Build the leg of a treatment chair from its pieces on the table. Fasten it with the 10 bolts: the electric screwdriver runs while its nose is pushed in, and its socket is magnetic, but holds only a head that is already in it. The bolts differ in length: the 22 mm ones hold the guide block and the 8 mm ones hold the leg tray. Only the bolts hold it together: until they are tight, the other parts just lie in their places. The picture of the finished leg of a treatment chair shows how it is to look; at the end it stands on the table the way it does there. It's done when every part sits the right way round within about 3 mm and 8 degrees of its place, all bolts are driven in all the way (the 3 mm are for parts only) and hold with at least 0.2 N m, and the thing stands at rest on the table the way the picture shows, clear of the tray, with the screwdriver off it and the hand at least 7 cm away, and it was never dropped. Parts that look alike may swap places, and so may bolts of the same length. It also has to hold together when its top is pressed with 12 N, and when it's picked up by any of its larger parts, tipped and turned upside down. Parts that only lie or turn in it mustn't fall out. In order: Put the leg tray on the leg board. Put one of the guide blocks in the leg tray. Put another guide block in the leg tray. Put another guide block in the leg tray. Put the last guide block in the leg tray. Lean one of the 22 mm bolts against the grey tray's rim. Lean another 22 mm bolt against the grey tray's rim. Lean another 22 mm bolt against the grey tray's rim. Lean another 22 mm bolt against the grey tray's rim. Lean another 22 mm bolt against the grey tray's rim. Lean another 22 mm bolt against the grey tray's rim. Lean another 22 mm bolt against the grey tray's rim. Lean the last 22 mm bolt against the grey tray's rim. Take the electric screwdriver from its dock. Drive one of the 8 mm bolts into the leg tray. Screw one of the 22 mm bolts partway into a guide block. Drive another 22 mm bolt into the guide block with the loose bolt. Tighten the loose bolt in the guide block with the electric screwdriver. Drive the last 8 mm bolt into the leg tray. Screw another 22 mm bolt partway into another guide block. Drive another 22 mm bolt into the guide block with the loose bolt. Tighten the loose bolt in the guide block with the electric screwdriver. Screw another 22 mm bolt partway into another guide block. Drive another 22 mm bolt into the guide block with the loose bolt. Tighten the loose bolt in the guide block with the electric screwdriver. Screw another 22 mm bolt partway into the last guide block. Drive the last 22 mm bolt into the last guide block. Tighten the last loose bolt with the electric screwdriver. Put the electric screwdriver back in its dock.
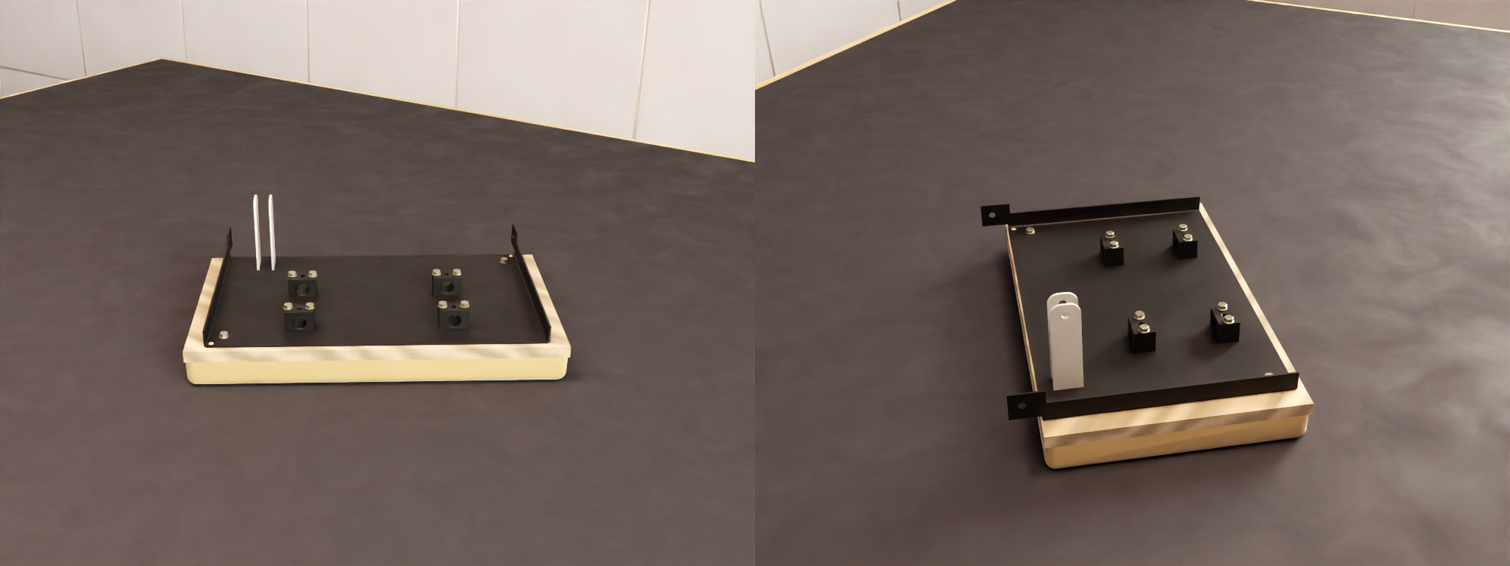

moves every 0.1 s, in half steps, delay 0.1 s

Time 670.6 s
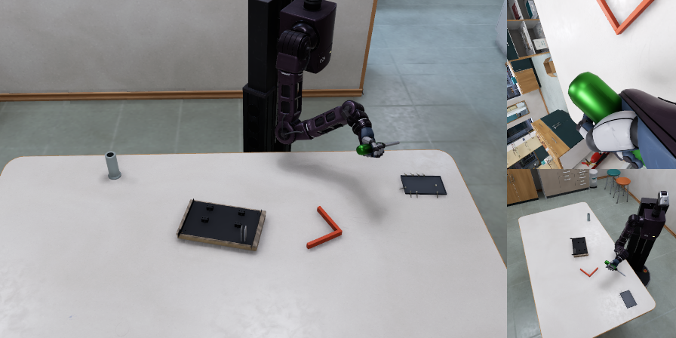C541 R605767574553470421482587455000t530554586i517530559m504529559r492525555l482525554e536798643

R391472478483526511500r499510490e460504530
R393478479482524514500
R391482480481524518500
R388486477480522521500m500509487
R385490474479518523500
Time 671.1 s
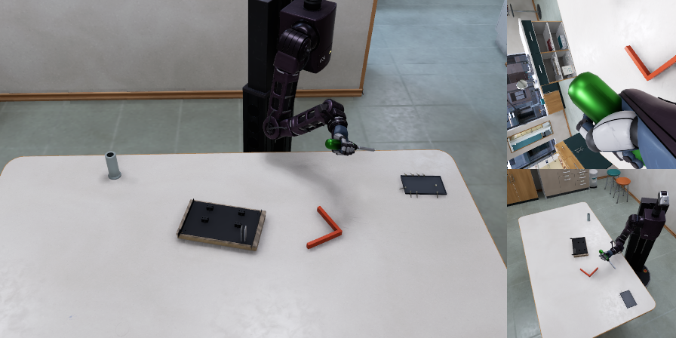C541 R578761569542463417464577448000t530554586i517530559m504529559r493525555l482524554e524798649

R386492472480516525500e397468512
R382498473482512526500
R382504473484508530500r499511491
R384510472484504532500
R387514469485500534500
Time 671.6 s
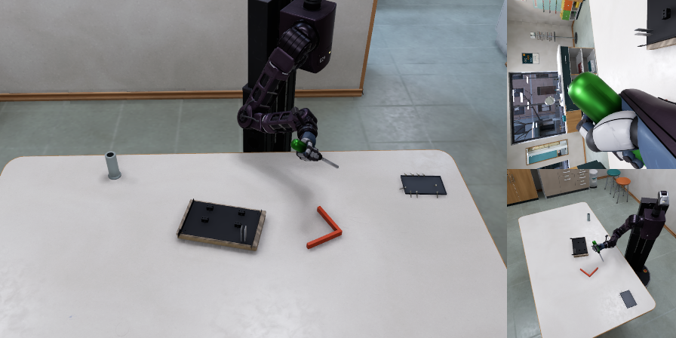C541 R550760561541458419443558442000t530554586i517530559m505529559r493525555l482524554e499790653

R389520468488496535500
R389526468490494536500
R393538469491492538500
R401548468490490536500
R411558470492488535500t498508495
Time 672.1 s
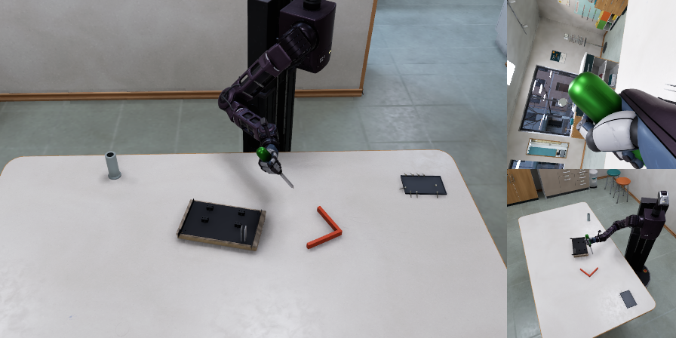C541 R522767554556464425432532434000t530555586i517531559m505529559r493525555l482524554e484779662

R421564475495488532500
R447564486500492522500
R474554495500496511500e557540486
R496532500
R500512500
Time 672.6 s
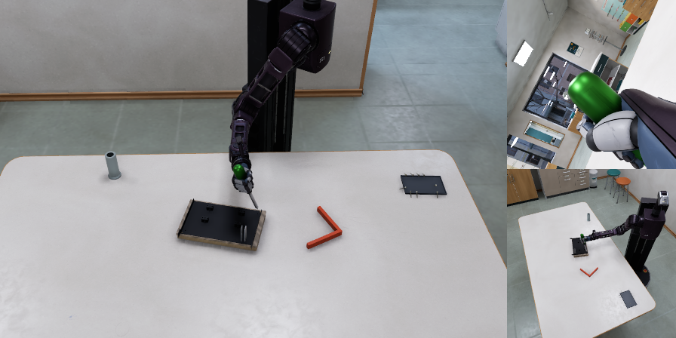C541 R505782549568474432433515427000t530555586i517531559m505529559r493525555l482524554e497790662

hold
hold
Rr498511491l500509485
hold
hold
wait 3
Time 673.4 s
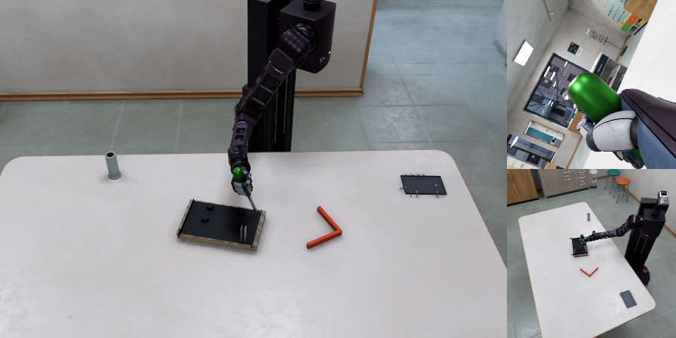C541 R505784549568474432433515427000t530555586i517531559m505529559r492525555l482524554e499791662

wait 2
R507502502
R510506503
R511510502t499508495
R507508502
R504506500l500509486
hold
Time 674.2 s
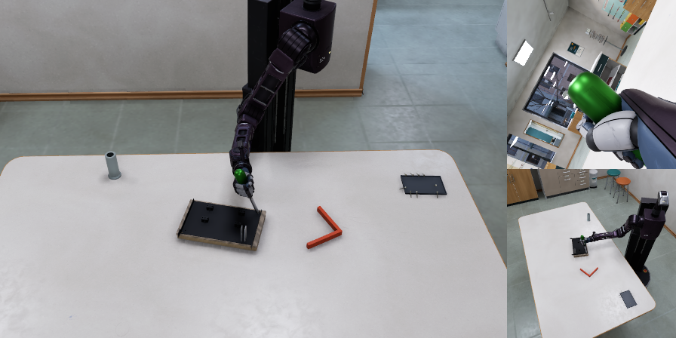C541 R506786549568474432433515427000t530555586i517531559m505529559r492525555l482524554e501792662

R503502501
hold
R500500500
hold
R500500500
R500498500
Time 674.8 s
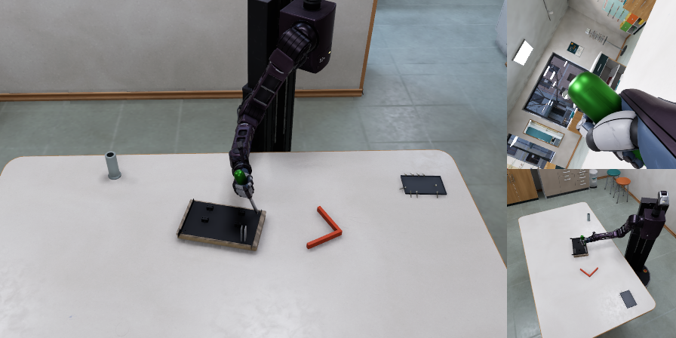C541 R506787549568474432433515427000t530555586i517531559m505529559r492525555l482525554e502792661

hold
hold
Rt498508494
hold
hold
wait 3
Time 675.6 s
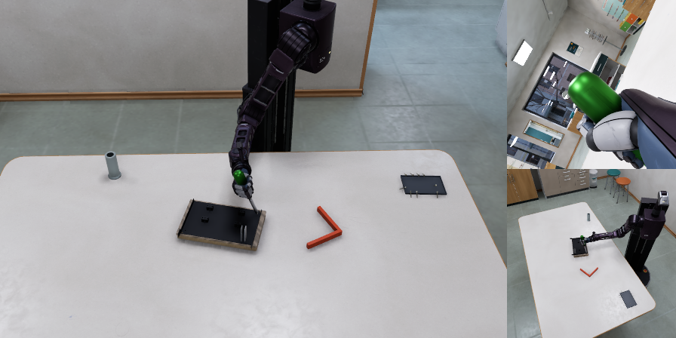C541 R506787549568474432433515427000t530555585i517531559m505529559r492525555l482525554e502792661

Rl499509486
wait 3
R502500499499500503500
Rr499511491
hold
R503498501
R505498502500500504500l500509486
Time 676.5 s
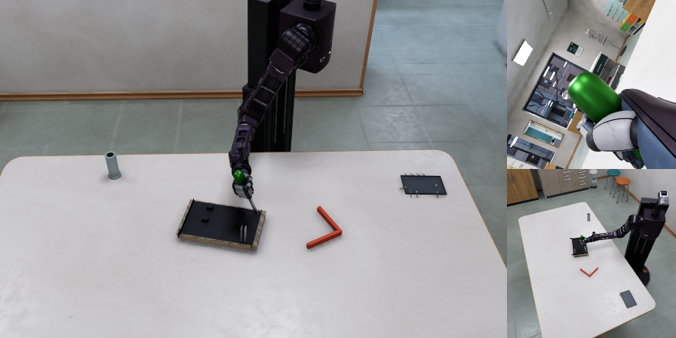C541 R506787549568474432433515427000t530555585i517531559m505529559r493525555l482524554e502792661

R510498505497500510500
R518498508495498515500
R527498509493498520500
R532498511492500524500
R537498513491500527500
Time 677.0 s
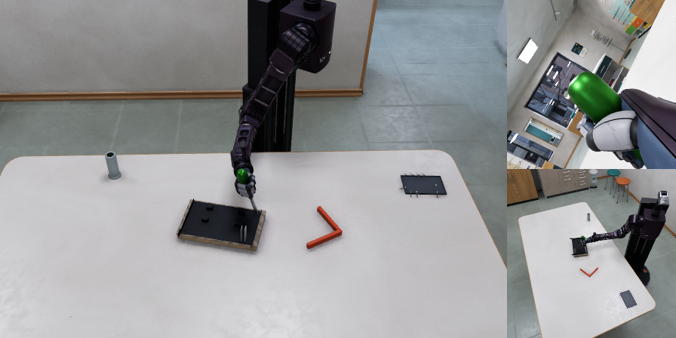C541 R509787550570478432432508427000t530555585i517531559m505529559r493525555l482524554e504793662

R540498514490500530500
R537500513491498527500t499508495
R531500509492498524500
R520500507496498517500
R513500506497500510500
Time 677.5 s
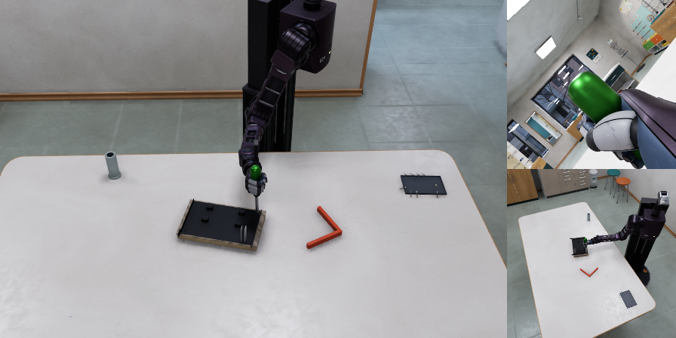C541 R516788552574488433432489427000t530555585i517531559m505529559r493525555l482524554e510796664

R506498504498500505500
R503498501
hold
hold
hold
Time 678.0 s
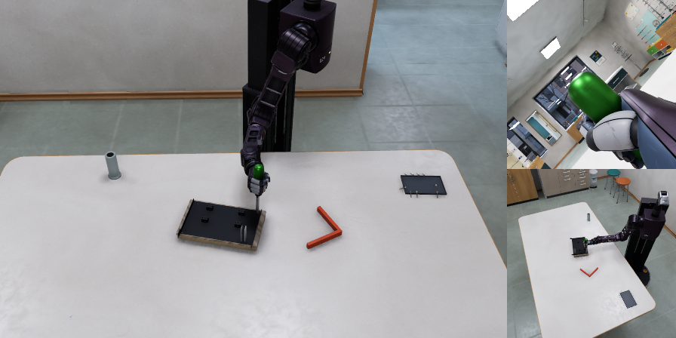C541 R518788552574490433433486427000t530555586i517531559m505529559r493525555l482524554e511796664

hold
Ri501507483e535512491
hold
hold
hold
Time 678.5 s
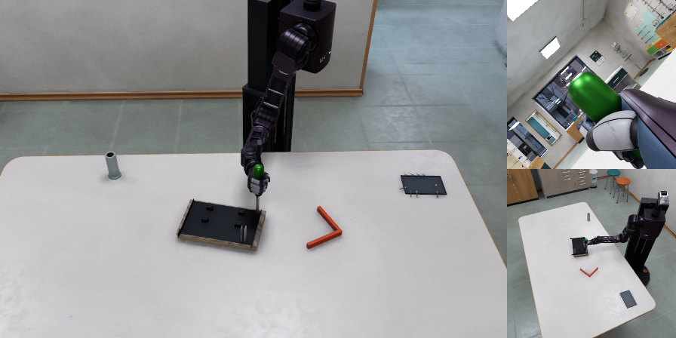C541 R518788552574490433433486427000t530555586i517531559m505529559r493525555l482524554e516798663

Rr498510491
R503502501t498507495
R504504500
R504506500
R504506499
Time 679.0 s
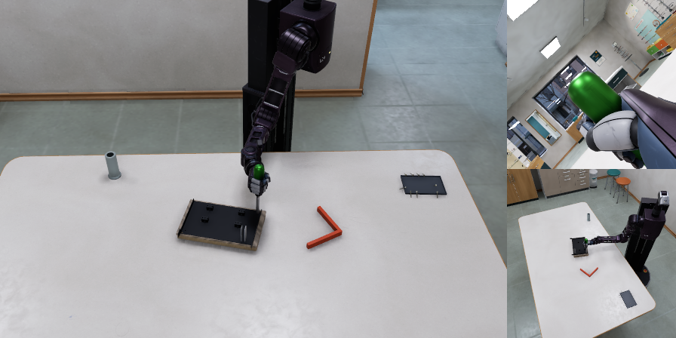C541 R518789552574490433433486427000t530555585i517531559m505529559r492525555l482525554e516798663

hold
R502506499
Rt498507496
R502504499m500509488
hold
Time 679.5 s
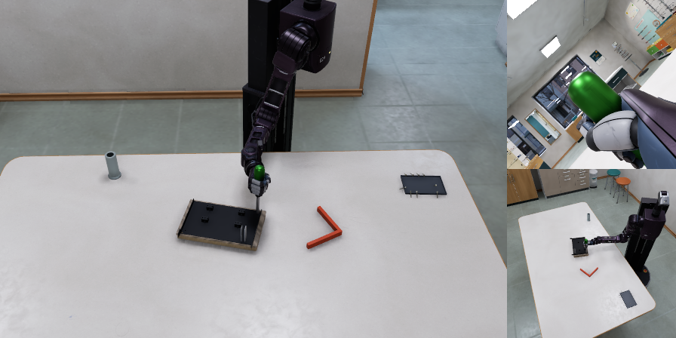C541 R518789552574491433433486427000t530555585i517531559m505529559r492525555l482524554e516798663

R502504499
hold
R502504499
Ri500507483
R504504499
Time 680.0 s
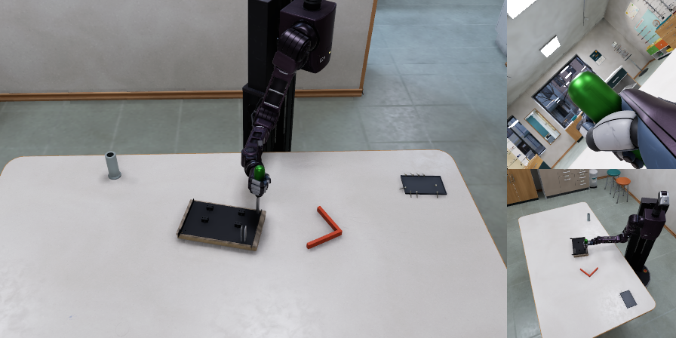C541 R518790552574491433433486427000t530555586i517531559m505529559r492525555l482524554e516798663

hold
R503504501
hold
R501504502
hold
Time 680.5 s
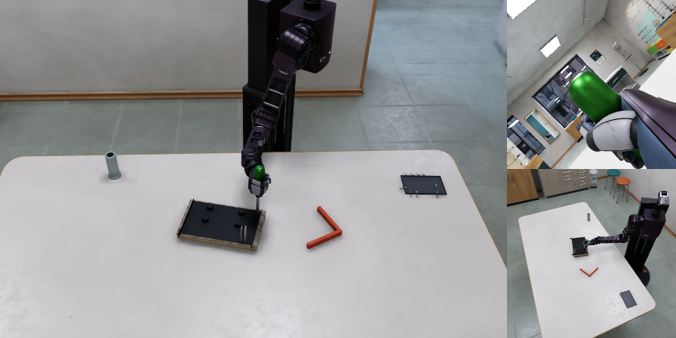C541 R518790552574491433433486427000t530555586i516531559m505529559r492525555l482524554e516798663

R500506500
hold
R502504499
R502504499
Ri501507483r499511491
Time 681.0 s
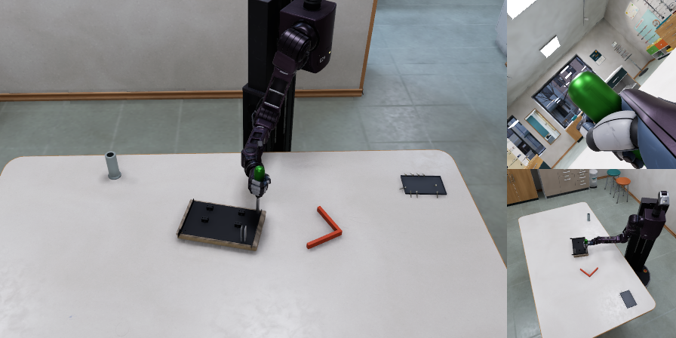C541 R518790552574491433433486427000t530555586i516531559m505529559r492525555l482524554e517798663

R502506499
hold
hold
hold
hold
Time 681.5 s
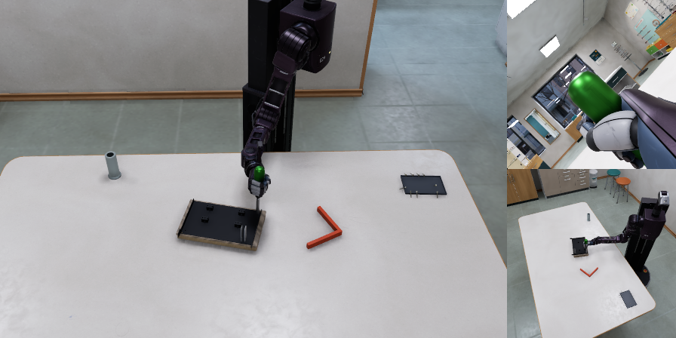C541 R518790552574491433433486427000t530555586i517531559m505529559r493525555l482524554e517798662

hold
R503504501
hold
R502506499
hold
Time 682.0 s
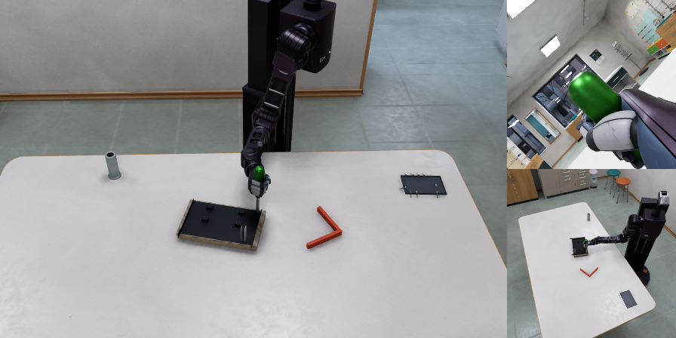C541 R518790552574491434433486427000t530555586i517531559m505529559r493525555l482524554e516798663

hold
Rl499509487
Rr498511491
R503504501
hold
Rm499509488
Rt499507495l500509486
Re557512480
hold
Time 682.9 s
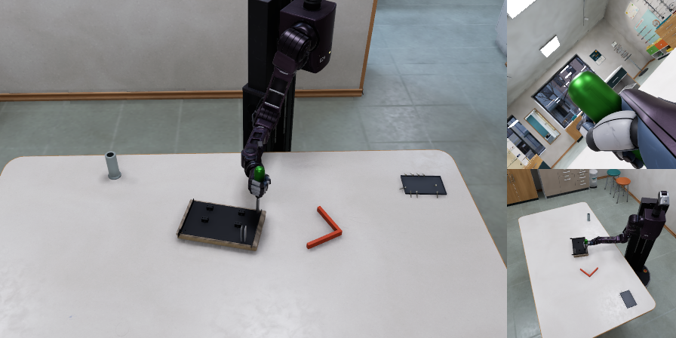C541 R518790552574491433433486427000t530555586i517531559m504529559r492525555l482525554e517798663

hold
R503502501498496501500
R502496506497492499500
R501492508497490499500
R500490506
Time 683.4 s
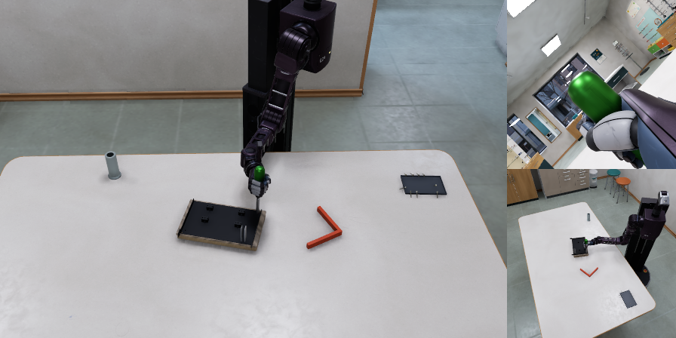C541 R518790553575491435434486426000t530555586i517531559m504529559r492525555l482525554e522799661

R501488504
R501482504i500507483
R503482503
Rm500509488
hold
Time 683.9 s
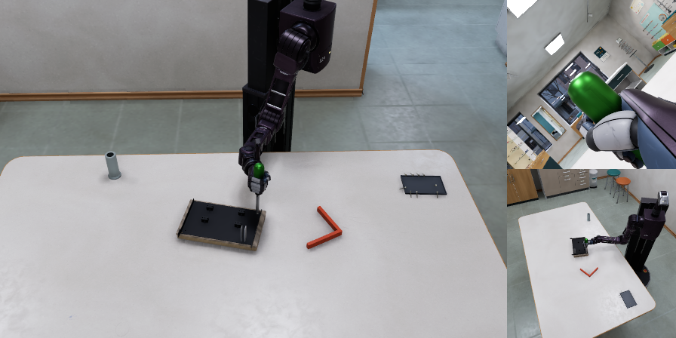C541 R518787553577490437436486424000t530555586i517531559m504529559r492525555l482525554e520799661

Rt498506496
hold
hold
Rl499508486
hold
hold
hold
Ri501507483
Rm501509487
hold
hold
Rl500509486
hold
Rm500509487
hold
hold
Rm499509487
Rl500509485
hold
hold
hold
Rt499507496
hold
hold
Rr499510490
hold
hold
hold
hold
hold
Rm500509488r499511491
hold
Rt498507495
hold
hold
hold
Rt499507495
hold
Rr498511491
hold
hold
hold
hold
hold
hold
hold
hold
Rt498507496
hold
hold
hold
hold
Rm501509487
hold
hold
Rl499509486
hold
Rm500509487
hold
Rm499509487l500509486
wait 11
R503496501t499508495
R514482499501498502500r499511491
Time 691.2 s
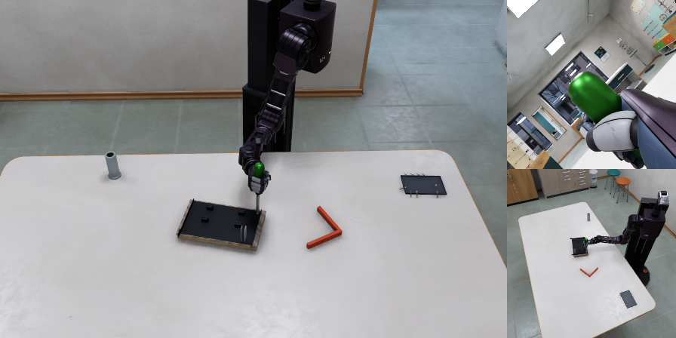C541 R518787553577490437436485424000t530555586i517531559m504529559r492525555l482525554e520799661

R531464497501494504500
R558448495500486506500m500509488
R581444492502482510500
R598446492500478511500
R605452493501476513500
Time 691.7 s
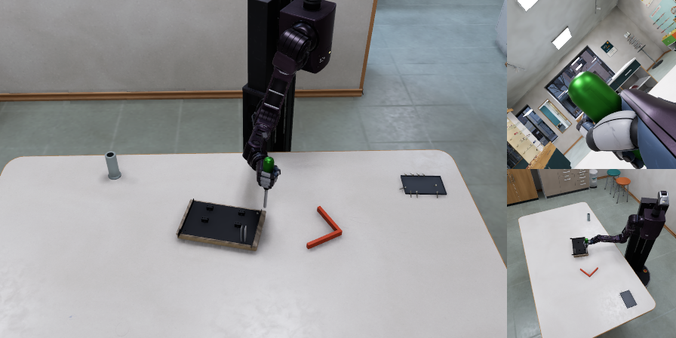C541 R528779552582493443443484420000t530555586i517531559m505529559r493525555l482525554e516798660

R611462498499474513500
R615472502499474513500
R617478508497474514500
R616480511497474514500
R616482517495474515500e532502466
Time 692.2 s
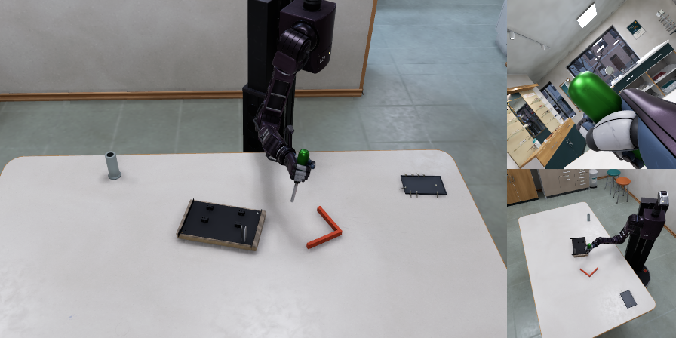C541 R554771552592501461462478410000t530555586i517531559m505529559r493525555l482525554e517797652

R612484523492474514500
R612488529492472514500
R607492533493472516500
R605496538491470516500
R605498543489470515500
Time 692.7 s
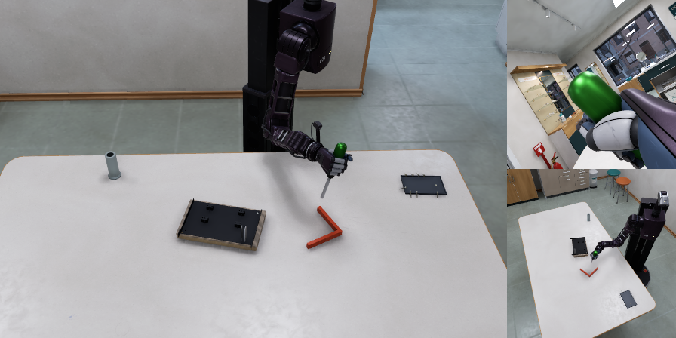C541 R582769558598510482485471406000t530555586i517531559m505529559r493525555l482525554e524798645

R603500550489470515500
R602504553489472515500e529498482
R600508558487470516500t498507495
R599512560486470514500
R594516564486470514500
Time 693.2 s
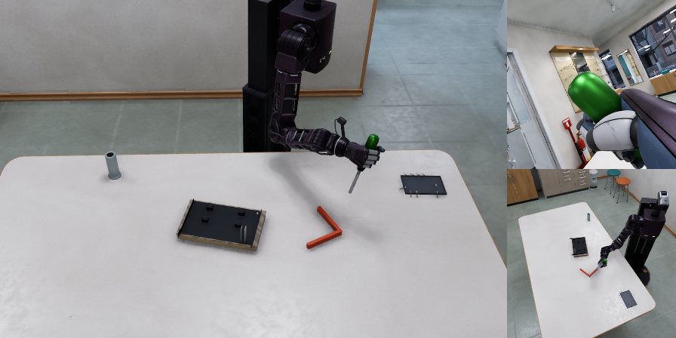C541 R606770570598521504512462408000t530555586i517531559m505529559r493525555l482525554e530797640

R591518570484470515500t498507495
R585522574482468514500
R580526578482468514500e522496489
R572532579482468514500r498510491
R568536581482470514500
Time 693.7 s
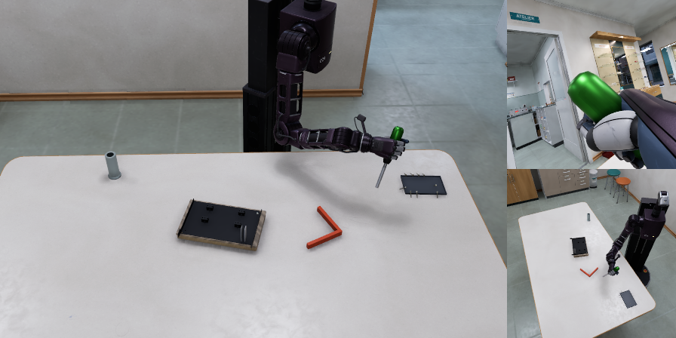C541 R628775586591534524539453421000t530555585i517531559m505529559r493525555l482525554e535796637

R562542583479470512500
R559546586479468512500
R554552588478468511500
R549558586478468511500t498506496e520502503
R540566585478470511500
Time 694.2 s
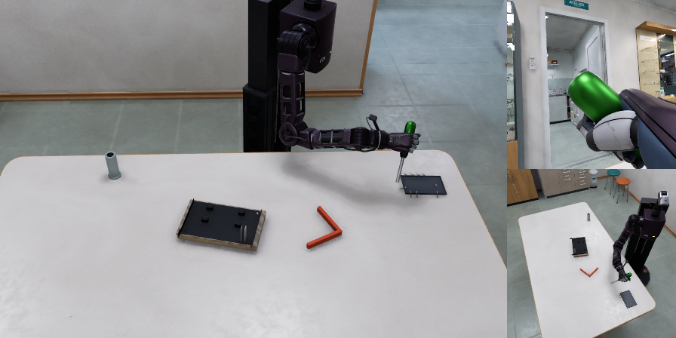C541 R643786606578548540562447442000t530555585i517531559m505529559r492525555l482525554e540795635

R533570584478472509500
R524578579480474508500
R519584570480474508500
R514586563481476507500t499506496
R509584557483478507500
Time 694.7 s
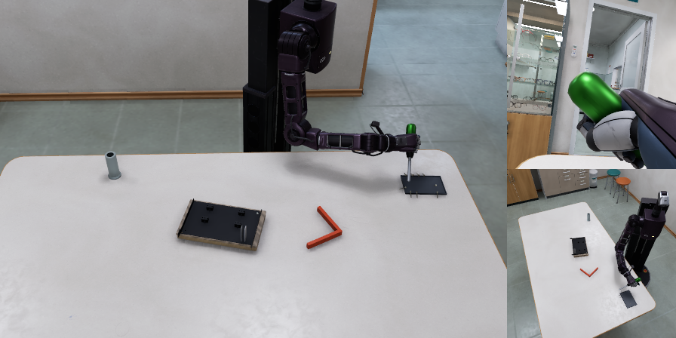C541 R650805625565560547576443468000t530555585i517531559m505529559r492525555l482525554e544796638

R505572535489486504500r499511491
R502554512493492503500
R501530497
hold
Rt498505497
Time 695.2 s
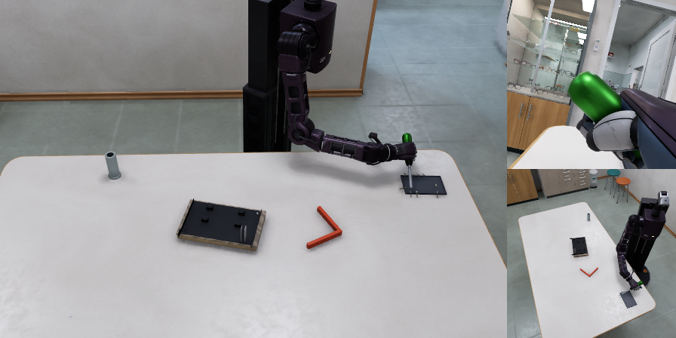C541 R652821632557566549580444482000t530555585i517531559m505529559r493525555l482525554e547797640

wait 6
R499500503498500501500
hold
hold
R500498500
Rt499505497
hold
hold
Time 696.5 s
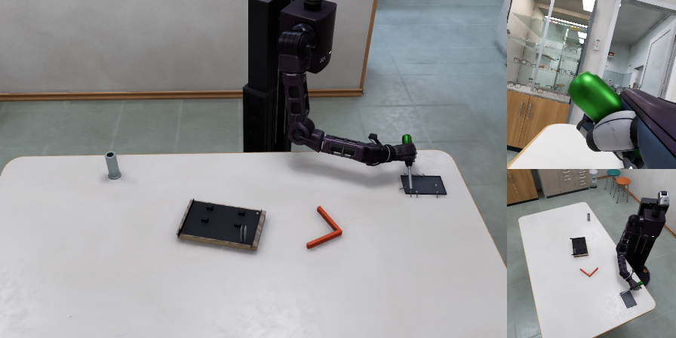C541 R652821632557566548581444482000t530555586i517531559m505529559r493525555l482525554e547797640

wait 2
R498500501i501507483l500509485
R498506501
R497508497
R498508494
R500504494
R500502496
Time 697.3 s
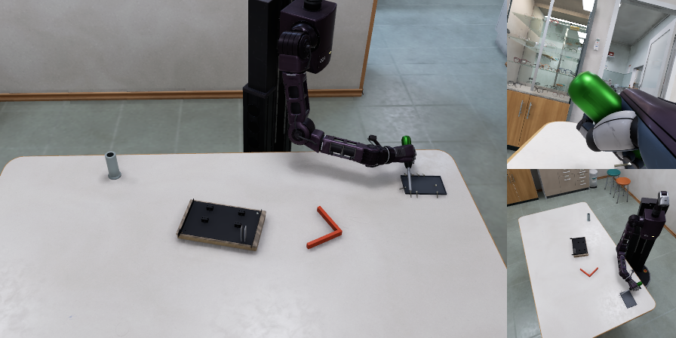C541 R651823631557566548581444482000t530555586i517530559m505529559r493525555l482524553e547797640

R499500498
R499500498l500509486
hold
R500500500
R500502500t499506496
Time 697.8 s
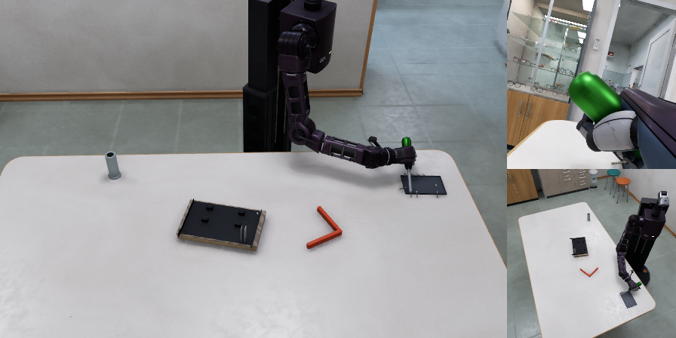C541 R651823630557566548580444482000t530555586i517530559m505529559r493525555l482525553e547797639

hold
R499502503r498511491
hold
R499502503
R501502502
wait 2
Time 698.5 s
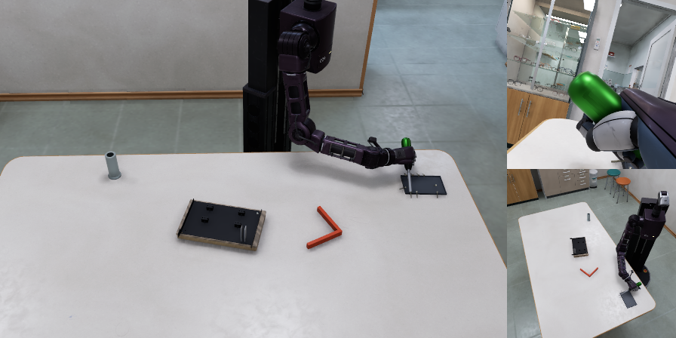C541 R651824630557567548581444482000t530555585i517530559m505529559r492525555l482525553e547797639

hold
hold
Rt498506497
Re504502509
hold
hold
Rr499511491
hold
Rt498507495
Ri501508484
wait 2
R501496504
R500492506
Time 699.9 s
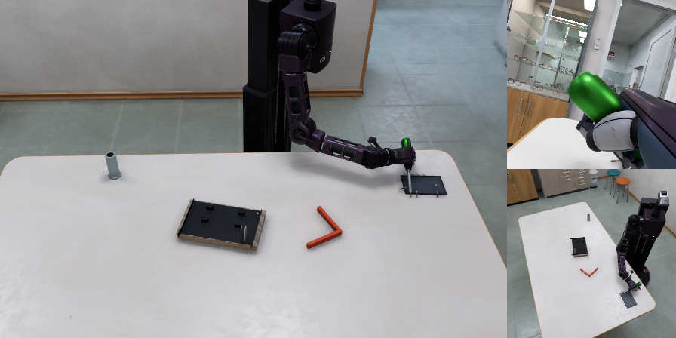C541 R651824630557567547581444483000t530555586i517531559m505529559r493525555l482525553e548797640

R499486509
R499480509
R501480508
Rt499506496
Rl499509486
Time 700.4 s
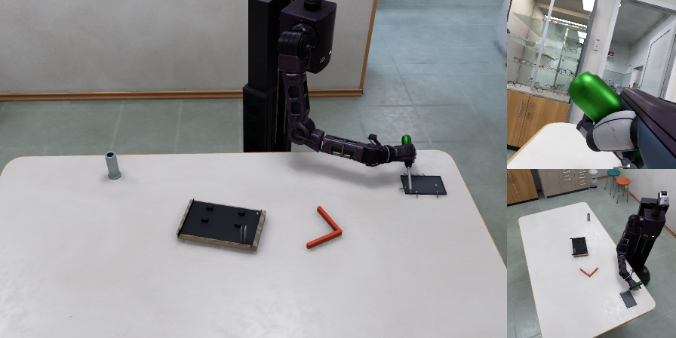C541 R651821631557566548581444482000t530555586i517531559m505529559r493525555l482525553e547797640

hold
hold
hold
hold
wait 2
Rl500509486
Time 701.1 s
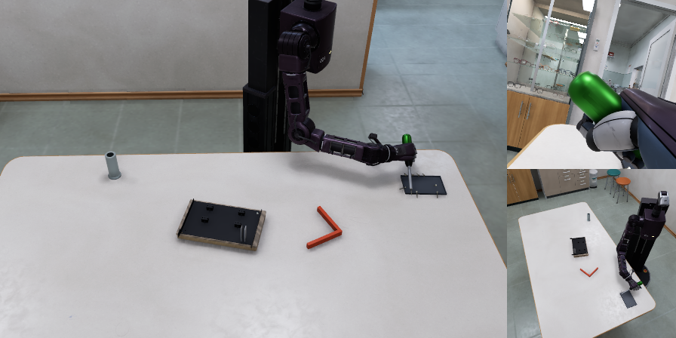C541 R651821631557566548581444482000t530555586i517531559m505529559r493525555l482524553e547797640

hold
hold
hold
hold
Rt498506496
hold
hold
hold
hold
hold
hold
hold
hold
hold
hold
Rm500509487
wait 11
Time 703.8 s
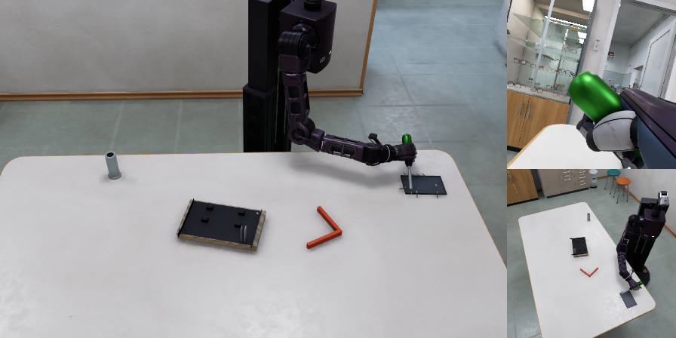C541 R651821631557566548581444482000t530555585i517531559m505529559r493525555l482524553e547797640

hold
Rl500509487
hold
Rm499509488
Rt499506496
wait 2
Rr498511491
Rm500509488l500509486
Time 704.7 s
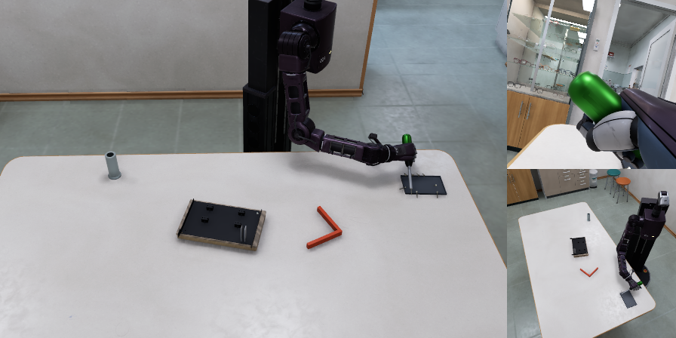C541 R651821631557566548581444482000t530555585i517531559m504529559r493525555l482525554e547797640

hold
hold
hold
hold
hold
hold
Rm500509488
hold
hold
hold
hold
hold
Rt498506496
hold
Rr499511491
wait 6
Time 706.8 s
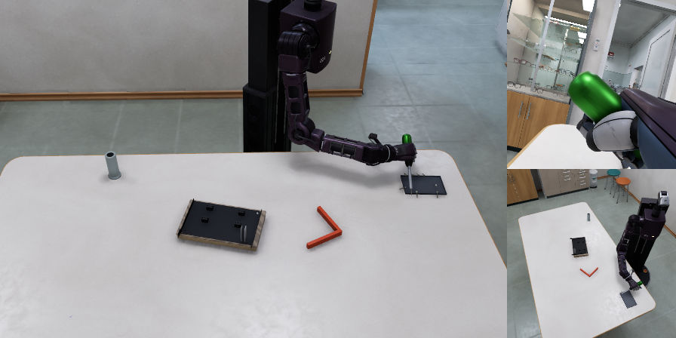C541 R651821631557566548581444482000t530555585i517531559m505529559r493525555l482525554e547797640

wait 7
Rl499508486
Ri500508484
R498496501
R487486494500504500500
R471474486504508499500
R446462472507514497500i501508484m501509488
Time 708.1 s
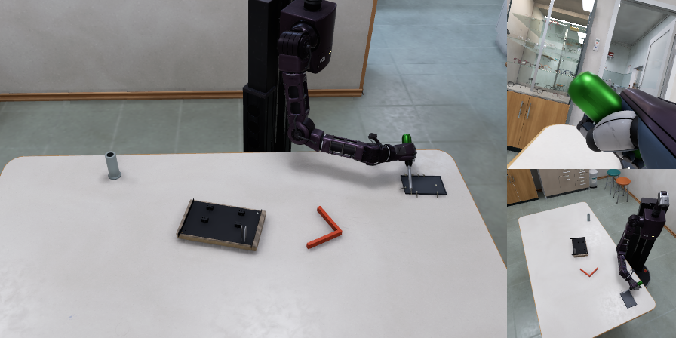C541 R651820631558566548580444481000t529555585i516531559m505529559r493525555l482525554e546797640

R426456464511518496500
R412454457513522495500
R408456456515524494500m500509488l500509485
R405462455515524494500
R404464458514524492500
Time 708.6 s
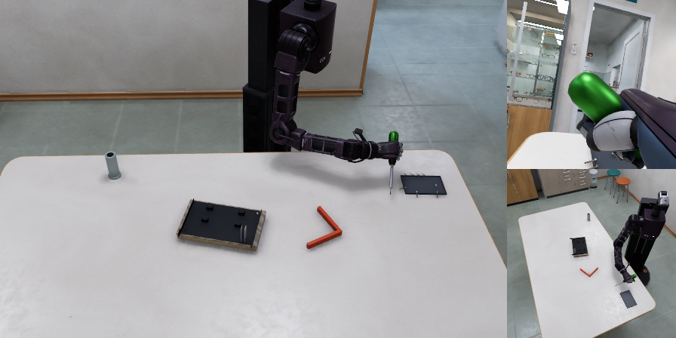C541 R634810622567559544574443463000t530555585i516531559m505529559r493525555l482525554e528797641

R404466458514524492500
R404466458513524490500
R403466456513524490500l501509486
R403466456513524490500m499509488
R405466455513526489500
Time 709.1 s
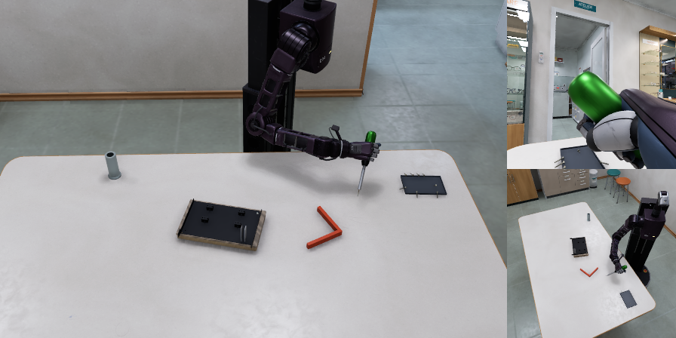C541 R610801611579549536560444443000t530555585i516531559m505529559r493525555l482525553e508793648

R407468455511526489500
R407472455511526489500l500509485
R405474453511524489500
R403474454512526487500i502508484
R405474453509526486500
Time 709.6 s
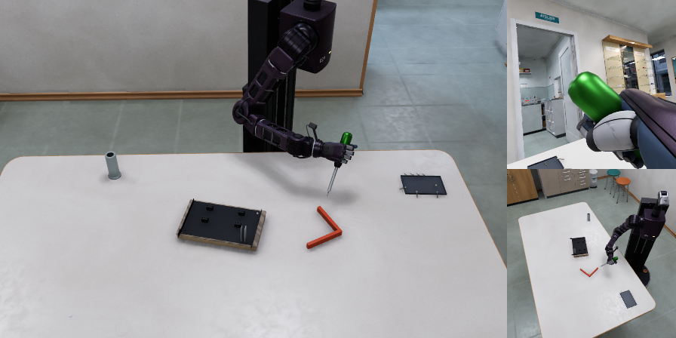C541 R587794600590539522541446427000t530555585i516531559m504529559r493525555l482525553e496789659

R403476454509526486500l499509486
R403476454509526486500
R403476454509526486500
R405476453508526486500
R405478453507526484500
